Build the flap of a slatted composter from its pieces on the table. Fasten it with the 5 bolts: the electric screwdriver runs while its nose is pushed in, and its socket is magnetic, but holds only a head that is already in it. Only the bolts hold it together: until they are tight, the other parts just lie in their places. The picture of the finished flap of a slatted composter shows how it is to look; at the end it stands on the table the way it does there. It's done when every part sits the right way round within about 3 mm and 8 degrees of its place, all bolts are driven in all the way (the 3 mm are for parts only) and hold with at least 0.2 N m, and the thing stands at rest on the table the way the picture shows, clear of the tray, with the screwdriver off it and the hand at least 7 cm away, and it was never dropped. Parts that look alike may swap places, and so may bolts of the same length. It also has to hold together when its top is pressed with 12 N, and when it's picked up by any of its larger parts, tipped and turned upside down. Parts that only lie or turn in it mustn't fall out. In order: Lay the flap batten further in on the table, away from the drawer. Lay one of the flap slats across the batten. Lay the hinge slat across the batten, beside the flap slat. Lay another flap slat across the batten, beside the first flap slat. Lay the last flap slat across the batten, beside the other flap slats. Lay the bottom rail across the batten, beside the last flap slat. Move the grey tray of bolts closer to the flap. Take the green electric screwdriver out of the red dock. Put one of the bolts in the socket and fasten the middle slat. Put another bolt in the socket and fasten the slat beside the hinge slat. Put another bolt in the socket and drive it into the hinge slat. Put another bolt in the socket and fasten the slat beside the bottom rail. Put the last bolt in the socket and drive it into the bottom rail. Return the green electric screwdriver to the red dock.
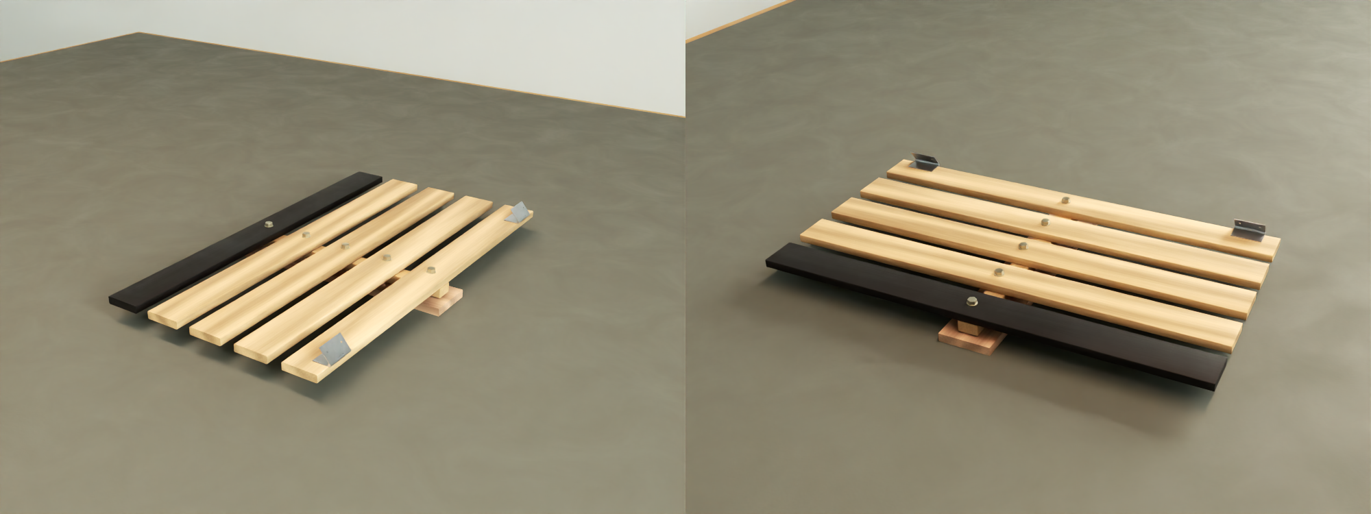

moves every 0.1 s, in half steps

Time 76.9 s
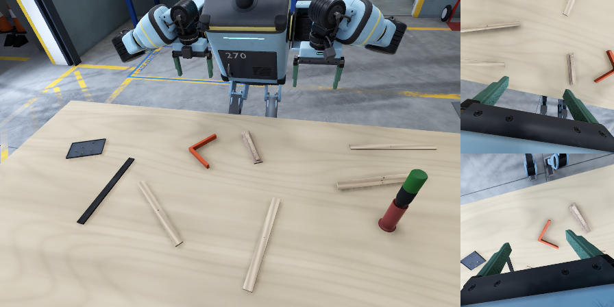C545 R457625482500600500597500476110e394605509 L556618438500600500403500524110e617597470

hold
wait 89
L500500500500500500495
L490510502500498500500
L475526506500492500491e496494499
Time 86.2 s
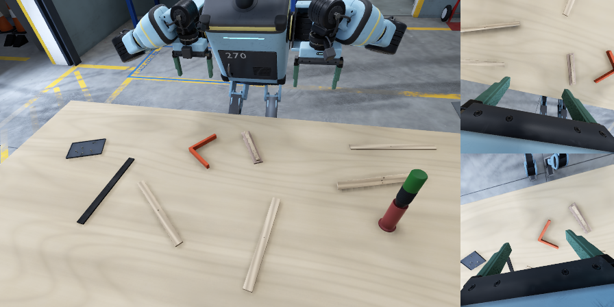C545 R457625482500600500597500476110e394605509 L555619438500600500403500524105e616597470

L455544510500488500500e489482498
L439556512500484500491e480488489
L433564513500480500500
L433568511500480500491
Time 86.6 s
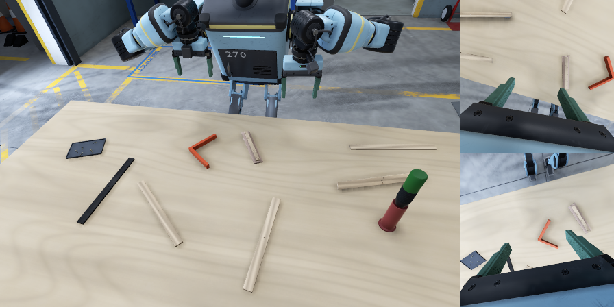C545 R457625482500600500597500476110e393603509 L543630440500600499401500512087e612596468

L433574513500480500500
L434568515500480502491e458518479
Re502504498 L434568517500482502500
L434570517498482500491e452522478
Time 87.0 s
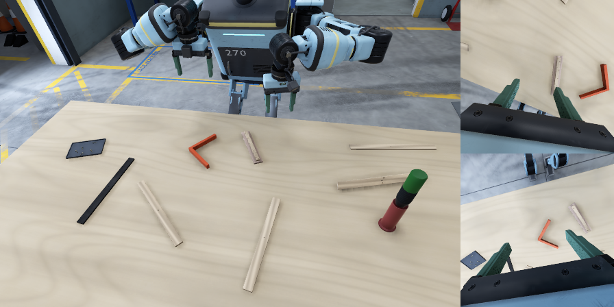C545 R457625482500600500597500476110e393603510 L529645443500600500400500498069e602601463

Re501510496 L434574517500480500500
L431558512498480502493
L435562513500482502500
L442566514500484500497
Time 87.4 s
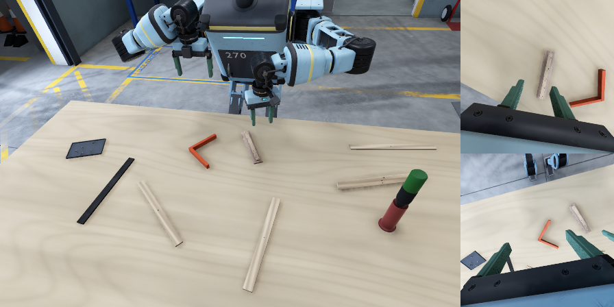C545 R457625482500600500597500476110e394604509 L514660447500600500401500483053e590606458

L453552510500486500500
L466536506500490500500
L482520503
hold
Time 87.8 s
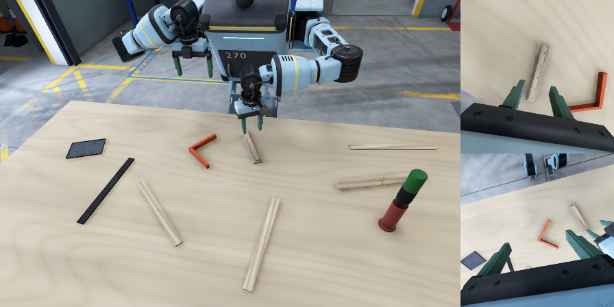C545 R457625482500600500597500476110e394605509 L507668448500600500403500476050e583611457

hold
hold
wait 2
L500500500500498500500
hold
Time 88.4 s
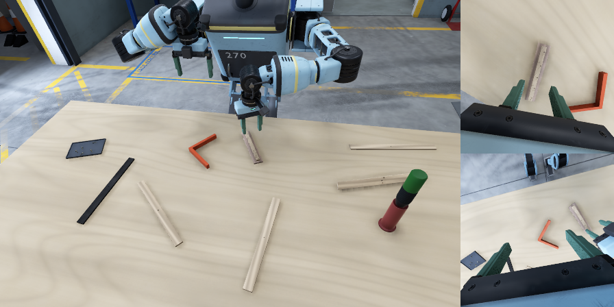C545 R457625482500600500597500476110e394605509 L507668448500600500403500476050e583611457

hold
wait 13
L500504502500500500493
L499522506500502500500
L497542509500504500483
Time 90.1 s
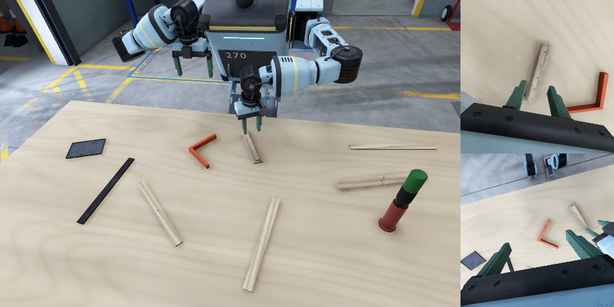C545 R457625482500600500597500476110e394605509 L506670449500600500403500476043e583612457

L498560511
L498570511500504500496
L499564508
L501552504e500522502
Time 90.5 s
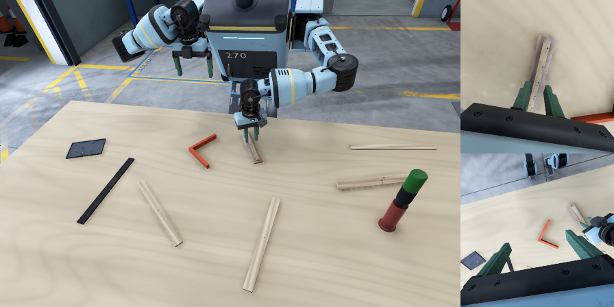C545 R457625482500600500597500476110e394605509 L506684451500600500402500478028e582619457

L502538500
L500528500
L500514500
L500504502500500500503
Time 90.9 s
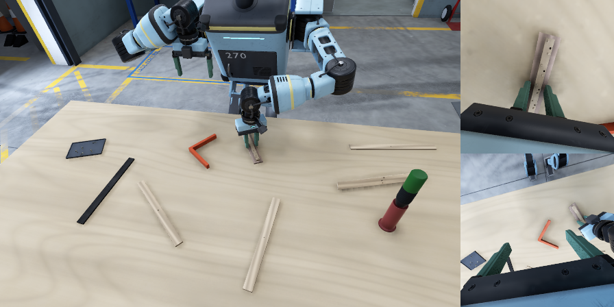C545 R457625482500600500597500476110e394605509 L506690451500600500402500478028e582622458

hold
L500500500500500500496
hold
hold
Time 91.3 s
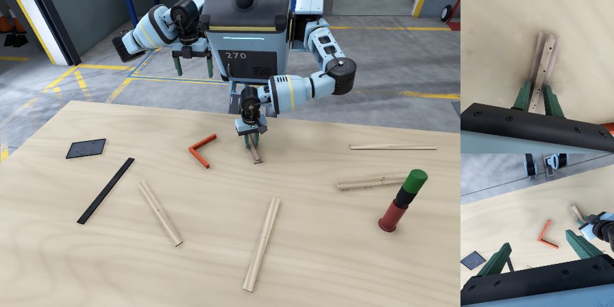C545 R457625482500600500597500476110e394605509 L506690451500600500402500478027e582622458

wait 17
L500500500500500500473
hold
hold
hold
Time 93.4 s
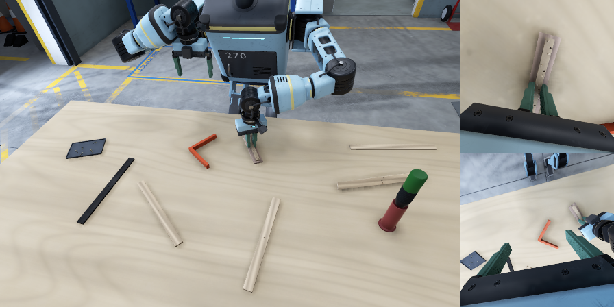C545 R457625482500600500597500476110e394605509 L506690451500600500402500478013e582622458

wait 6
L500490500
L500468500
L509448505500504500500
L531442517500516500500
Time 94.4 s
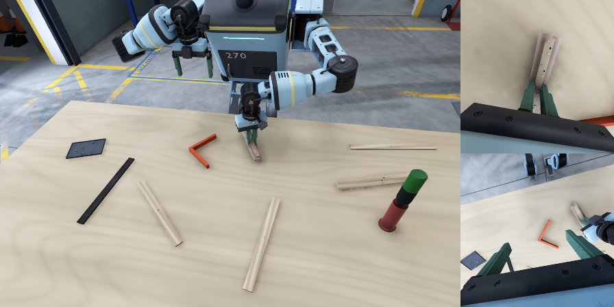C545 R457625482500600500597500476110e394605509 L507684451500600500402500479013e583619457

L556452529500528500500e558468508
L573474538500536500500
L583492545500540500500
L581502545502540500500
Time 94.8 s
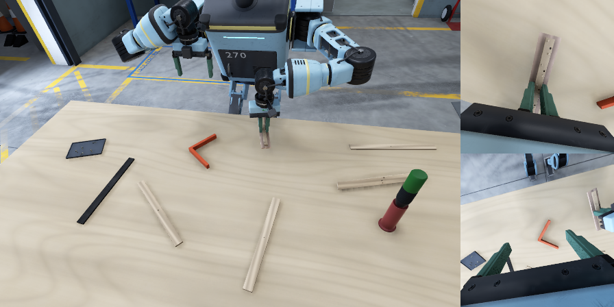C545 R457625482500600500597500476110e393604509 L521677459499600499400499504013e598615461

L570502539502534500500
L551502528502524500500
L533500517500516498500
L515500508
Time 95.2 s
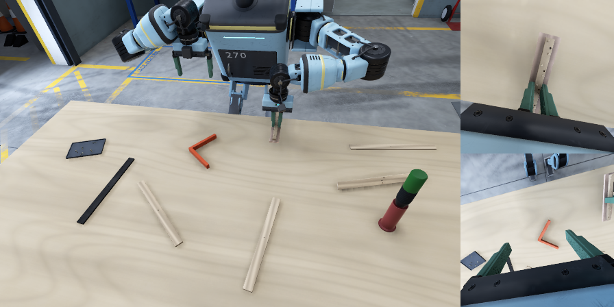C545 R457625482500600500597500476110e393604509 L533678466499600499403500524013e610615466

hold
hold
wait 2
B501500500
B508498500
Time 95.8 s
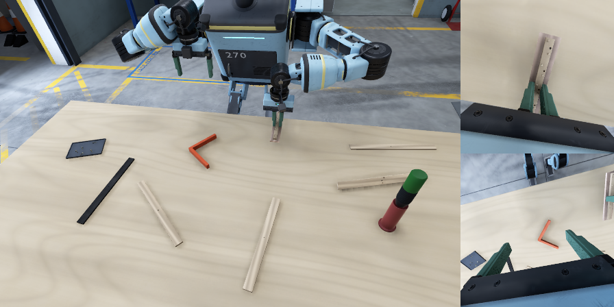C545 R457625482500600500597500476110e393604509 L533678466500600499403500525013e610615466

B519496500
B532493500
L497502494502500500500 B544491500
B553489500
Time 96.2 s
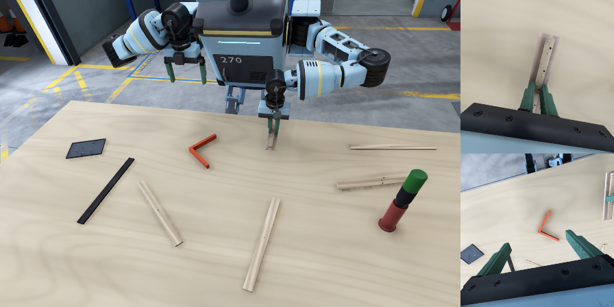C545 R450625468500600500597500476110e388604498 L527677452500600499403500525013e604615454

B559488500
B562488501
B562488501
B559488500
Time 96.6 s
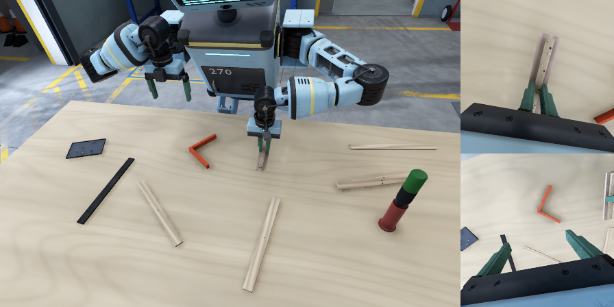C545 R439625443500600500597500476110e377604473 L515678427500600500403500524013e593615430

B553489500
B544491500
B533493500
B521496500
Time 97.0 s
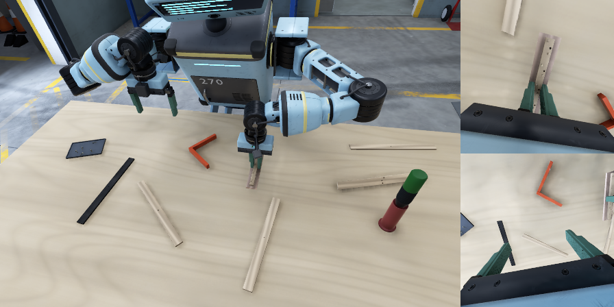C545 R430625426500600500597500476110e368604455 L507678410500600500403500524013e584615412

hold
hold
hold
hold
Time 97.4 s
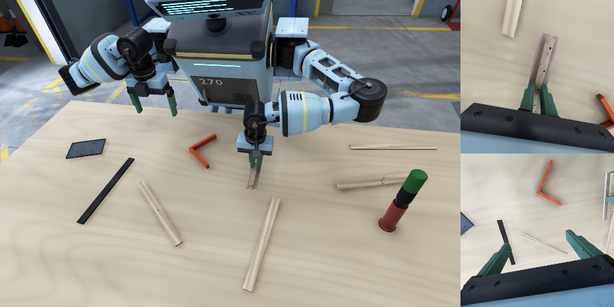C545 R431625427500600500597500476110e367604453 L507677411500600499403500524013e584615410

hold
hold
hold
hold
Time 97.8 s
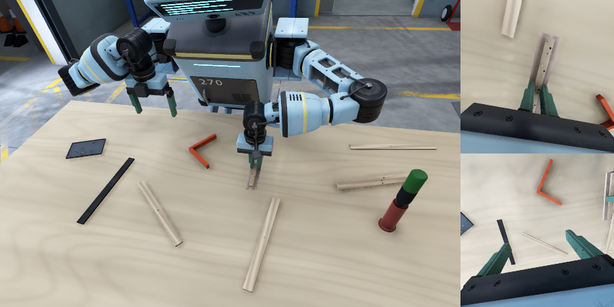C545 R430625426500600500597500476110e367604453 L507678410500600500403500524013e584615410

hold
hold
hold
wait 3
L500508500
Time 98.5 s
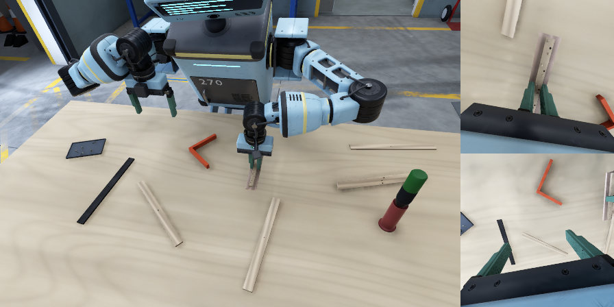C545 R430625426500600500597500476110e367604453 L507678410500600500403500524013e584615410

L500524498
L498536498
L498542498
L498538498
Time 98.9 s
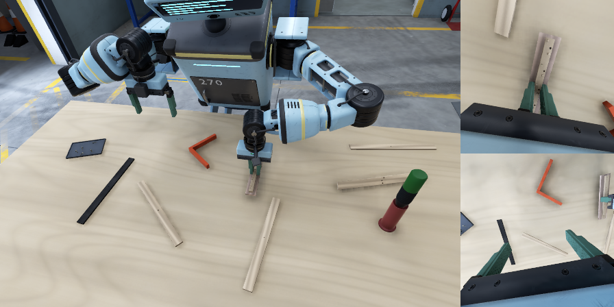C545 R430625426500600500597500476110e367604453 L507686410500600500403500524013e583619410

L498532500
L500520498
hold
L500500500
hold
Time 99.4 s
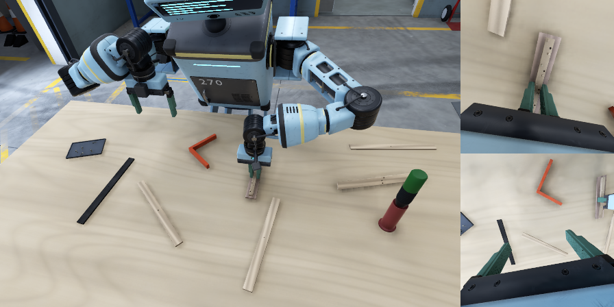C545 R430625426500600500597500476110e367604453 L506689410500600500403500524013e582621410

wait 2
L500502500
L500504500
L500506500
L500508500
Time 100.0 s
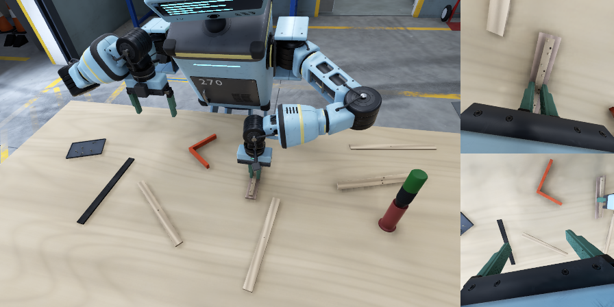C545 R430625426500600500597500476110e367604453 L506690410500600500403500524013e582621410

L500508502
L500500500
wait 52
L500500502500500500514
hold
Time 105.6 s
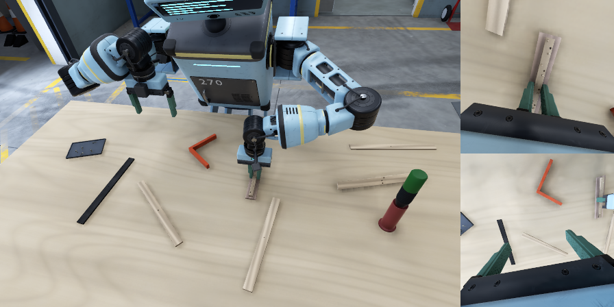C545 R430625426500600500597500476110e367604453 L506690410500600500403500524023e582622410

hold
hold
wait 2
L500488500
L500464498500500500504
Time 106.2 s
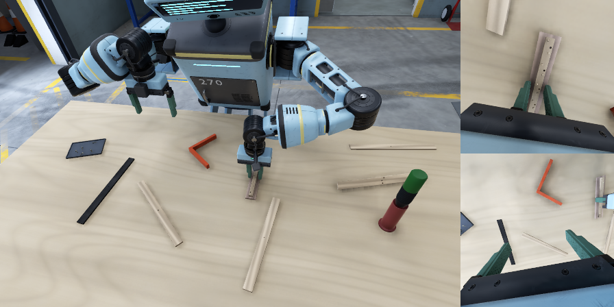C545 R430625426500600500597500476110e367604453 L506689410500600500403500524027e582621410

L498442490500498500500
L500426476500492500500
L498428454500484500500
L496444432500476500500
